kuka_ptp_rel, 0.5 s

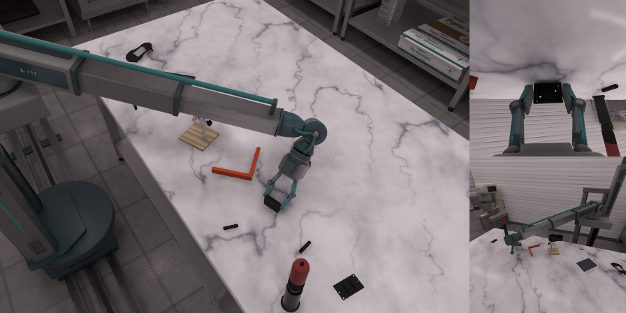R joints 44 80 264 264 -36 -102 120, 601 -719 27, -65 -18 -74, 27 -96 0, 51. Torso joints 631. Base. Camera 142 -1183 972, 36 54 -76, 83 -56 0

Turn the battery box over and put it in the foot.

PTP_REL {A1 -0.06, A2 3.56, A3 -30.8, A4 -30.8, A5 8.92, A6 4.73, A7 -3.27}
GRIP(43.4)
